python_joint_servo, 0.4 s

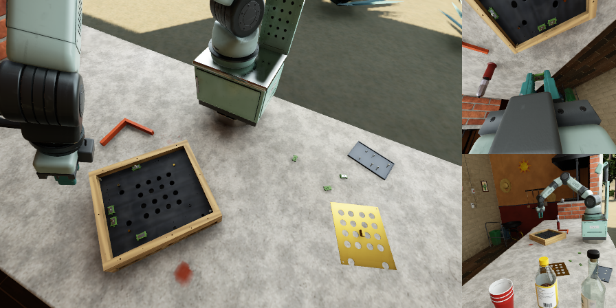R joints 29 45 39 95 -62 54 -87, 561 -134 242, 19 -34 -92, 80 60 -5, 22. Camera 604 231 644, -51 -19 -84, -44 89 6
arm.servo_j([0.508, 0.781, 0.674, 1.652, -1.084, 0.937, -1.525])
arm.gripper.move(0.022)

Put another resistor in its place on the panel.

arm.servo_j([0.671, 1.030, 0.800, 1.541, -0.949, 0.948, -1.970])
arm.gripper.move(0.017)
